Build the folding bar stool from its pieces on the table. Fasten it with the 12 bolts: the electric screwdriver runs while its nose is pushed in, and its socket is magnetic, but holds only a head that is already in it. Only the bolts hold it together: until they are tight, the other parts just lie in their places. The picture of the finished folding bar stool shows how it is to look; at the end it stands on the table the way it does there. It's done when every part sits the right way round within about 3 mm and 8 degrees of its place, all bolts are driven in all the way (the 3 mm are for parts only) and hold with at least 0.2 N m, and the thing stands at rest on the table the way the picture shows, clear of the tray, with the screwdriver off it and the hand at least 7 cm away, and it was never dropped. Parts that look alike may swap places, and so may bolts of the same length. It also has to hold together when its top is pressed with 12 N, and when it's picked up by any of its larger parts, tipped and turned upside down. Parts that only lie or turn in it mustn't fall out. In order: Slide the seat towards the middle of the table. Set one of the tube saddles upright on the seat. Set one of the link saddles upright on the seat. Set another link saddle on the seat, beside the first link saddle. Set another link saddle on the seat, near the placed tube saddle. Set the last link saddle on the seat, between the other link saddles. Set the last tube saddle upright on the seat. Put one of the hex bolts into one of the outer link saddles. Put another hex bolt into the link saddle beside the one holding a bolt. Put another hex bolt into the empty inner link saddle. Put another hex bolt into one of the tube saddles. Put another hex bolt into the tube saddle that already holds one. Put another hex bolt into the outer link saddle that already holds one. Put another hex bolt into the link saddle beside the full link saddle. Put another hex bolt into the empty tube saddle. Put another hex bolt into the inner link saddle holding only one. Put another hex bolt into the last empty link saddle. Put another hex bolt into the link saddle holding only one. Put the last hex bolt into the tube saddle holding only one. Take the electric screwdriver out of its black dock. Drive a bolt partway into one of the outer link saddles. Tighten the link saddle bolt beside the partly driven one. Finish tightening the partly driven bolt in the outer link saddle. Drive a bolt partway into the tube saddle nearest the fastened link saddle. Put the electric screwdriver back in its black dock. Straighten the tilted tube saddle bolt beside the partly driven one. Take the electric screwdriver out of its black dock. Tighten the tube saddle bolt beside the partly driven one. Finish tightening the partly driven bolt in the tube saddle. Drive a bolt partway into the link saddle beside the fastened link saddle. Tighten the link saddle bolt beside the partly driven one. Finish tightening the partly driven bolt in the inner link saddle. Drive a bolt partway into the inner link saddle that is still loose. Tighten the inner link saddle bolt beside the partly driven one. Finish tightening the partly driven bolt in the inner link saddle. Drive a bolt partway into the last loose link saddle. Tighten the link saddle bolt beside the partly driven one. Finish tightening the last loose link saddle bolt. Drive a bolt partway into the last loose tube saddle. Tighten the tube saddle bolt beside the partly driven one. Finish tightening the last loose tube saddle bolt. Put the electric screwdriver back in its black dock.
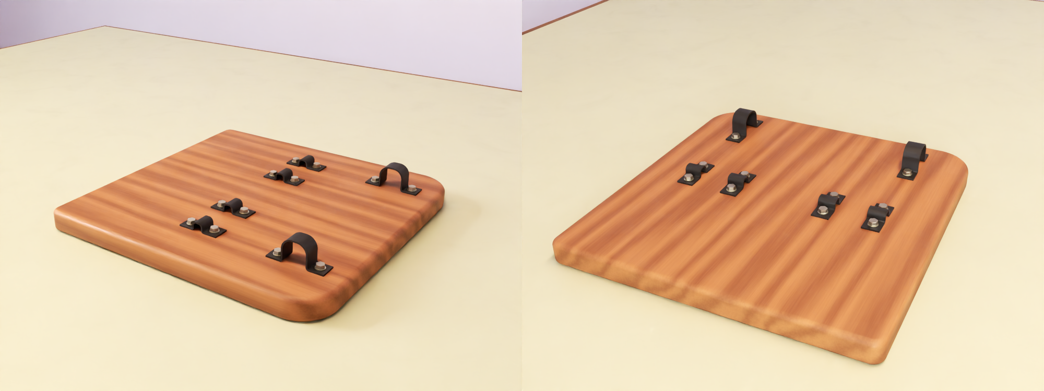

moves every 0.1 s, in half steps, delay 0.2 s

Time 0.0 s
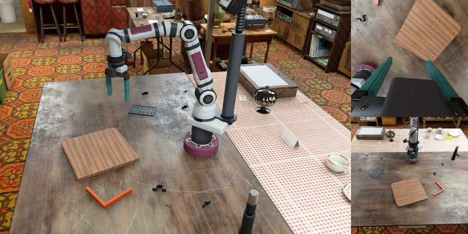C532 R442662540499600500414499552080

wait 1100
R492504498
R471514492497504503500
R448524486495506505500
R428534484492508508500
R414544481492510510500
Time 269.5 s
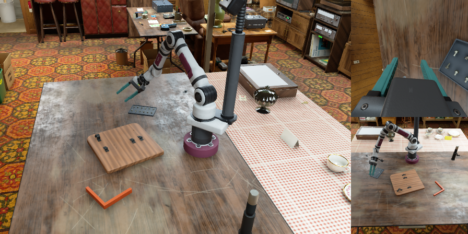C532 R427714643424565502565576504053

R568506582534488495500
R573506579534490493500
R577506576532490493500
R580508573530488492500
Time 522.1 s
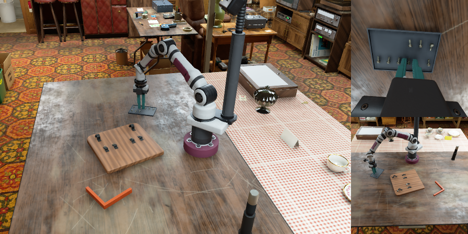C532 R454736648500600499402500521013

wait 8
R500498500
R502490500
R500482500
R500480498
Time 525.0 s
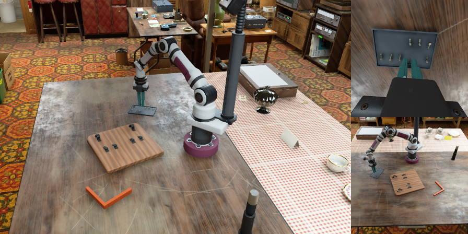C532 R455732648500600500402500521008

R460456460503504503500
R443460441505506505500
R439468425505506507500
R440472417502506509500
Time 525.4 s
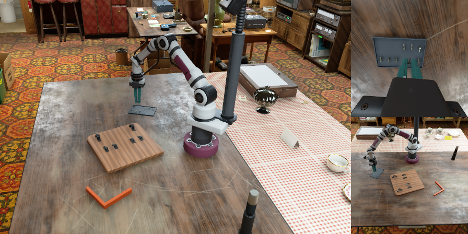C532 R448723642498600503403497523008

R446472412500508508500
R450472409498508508500
R455474404496508507500
R461478399496508507500
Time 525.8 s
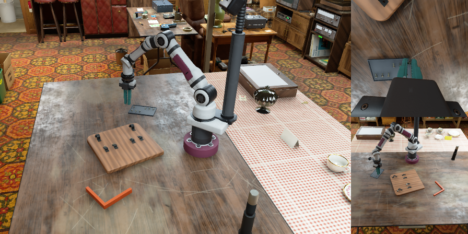C532 R437717624493600506404492528008

R467482397497508505500
R474486394497508505500
R483492392495508503500
R493496390493508503500
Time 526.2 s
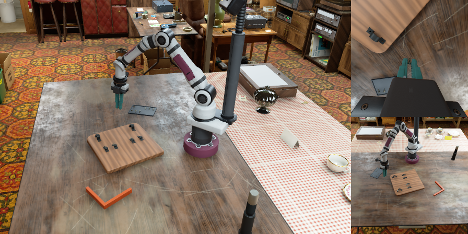C532 R429712603489599506407487534008

R504500390491508502500
R512504390492508500500
R522510392493508496500
R529516396493508494500
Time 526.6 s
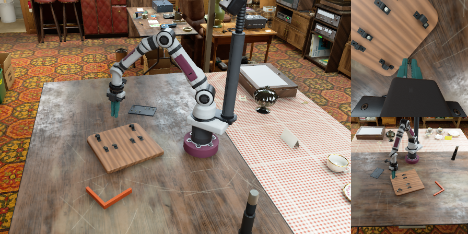C532 R428711580486599503409486540008

R538522400493508494500
R548524402493508492500
R557526408494508490500
R560530415496508489500
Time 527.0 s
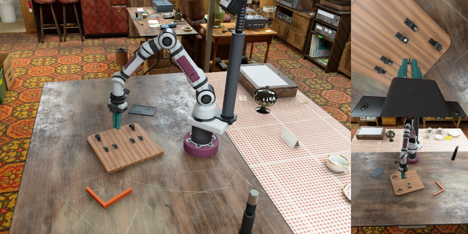C532 R435715558490599501411490545008

R561536429496508489500
R557542447498506489500
R540546466498504491500
R522546484
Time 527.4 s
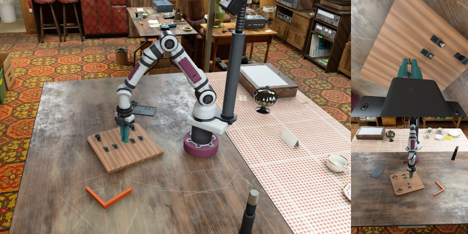C532 R447722542496600500414497550008

R510530494
R502510498500500500500
hold
hold
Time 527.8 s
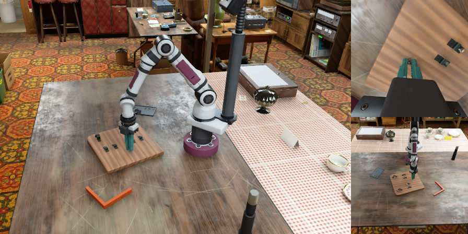C532 R451729538499600499414500551008

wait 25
R500504500
R500510500
R500514500
R500512500
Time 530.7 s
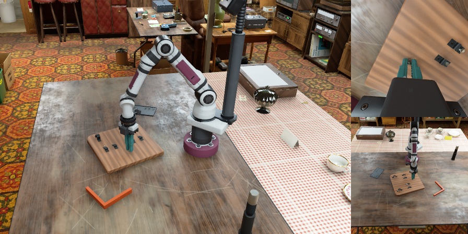C532 R451730539499600500414500551008

R502510498
hold
hold
hold
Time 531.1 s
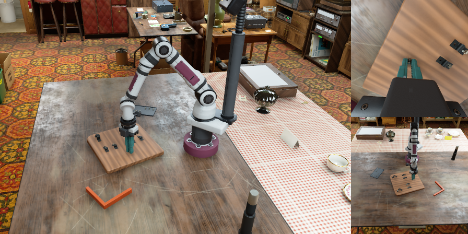C532 R451732538499600500414499551008

hold
hold
R500502500500500500514
R500502500500500500505
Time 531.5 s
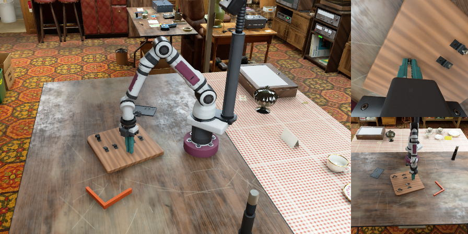C532 R451732538499600500414499551008

hold
hold
hold
hold
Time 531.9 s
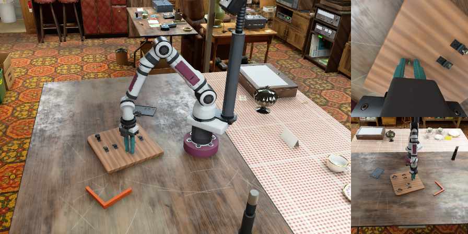C532 R451732538499600500414500551014

hold
hold
hold
hold
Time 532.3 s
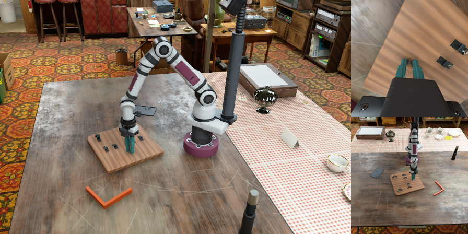C532 R451732538499600500414500551014

hold
hold
hold
hold
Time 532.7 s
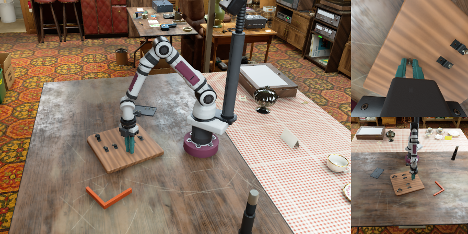C532 R451732538499600500414500551014

hold
hold
hold
hold
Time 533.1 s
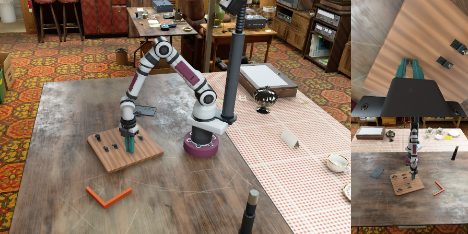C532 R451732538499600500414500551014

hold
hold
hold
hold
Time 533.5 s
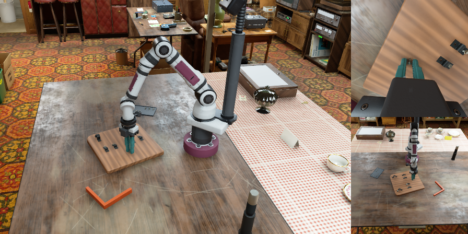C532 R451732538499600500414500551014

hold
hold
hold
hold
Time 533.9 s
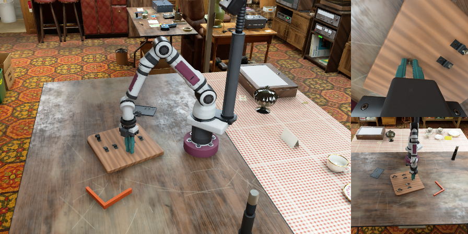C532 R451732538499600500414500551014

hold
hold
hold
hold
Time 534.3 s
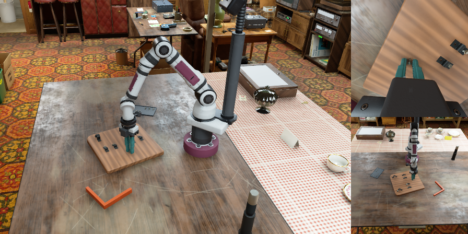C532 R451732538499600500414500551014

hold
hold
hold
hold
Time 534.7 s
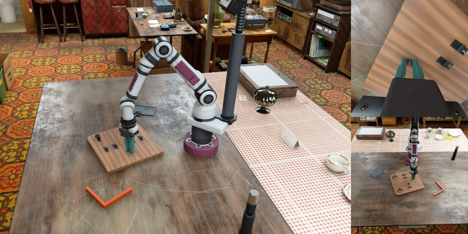C532 R451732538499600500414500551014

hold
hold
hold
hold
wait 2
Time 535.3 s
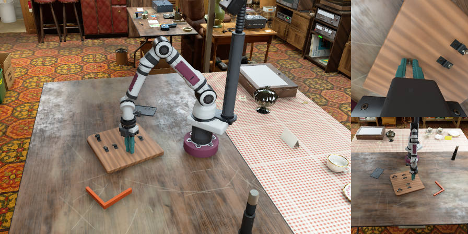C532 R451732538499600500414500551014

hold
hold
hold
hold
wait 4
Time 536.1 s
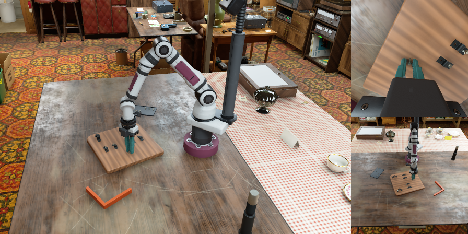C532 R451732538499600500414500551014

hold
hold
hold
hold
hold
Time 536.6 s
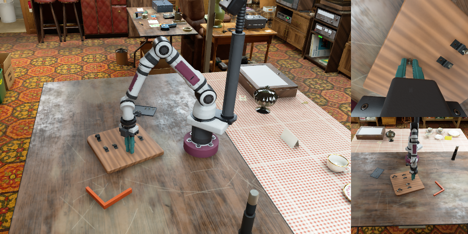C532 R451732538499600500414500551014

hold
hold
hold
R498496500
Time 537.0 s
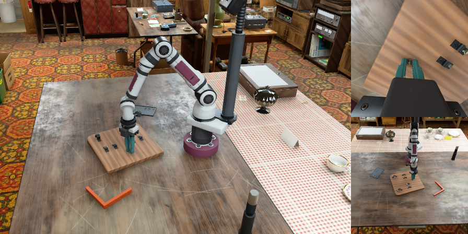C532 R451732538499600500414500551014

R498488500
R500476502498506500500
R501466506496516499500
R504464511493532496500
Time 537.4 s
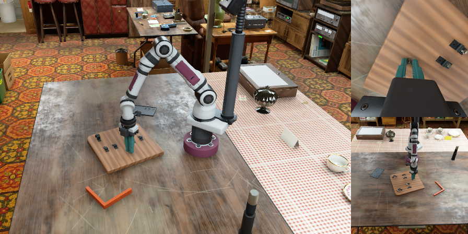C532 R451731538499600500414500551013

R511468515489546494500
R518474512486556489500
R521478509485560486500
R521480505483560486500
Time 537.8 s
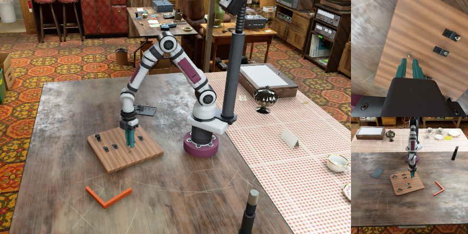C532 R452724540501600494427504568013

R521482505483560486500
R520484502481558484500
R521486498480558481500
R517486496480558481500
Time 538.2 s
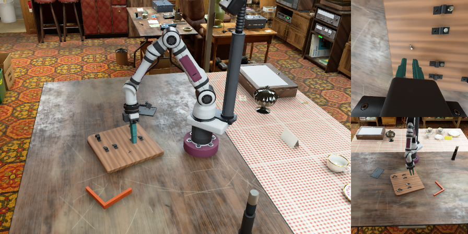C532 R457719541505598481464520591013

R516486493480556479500
R514488493478556479500
R512490492478556477500
R510490494477554476500
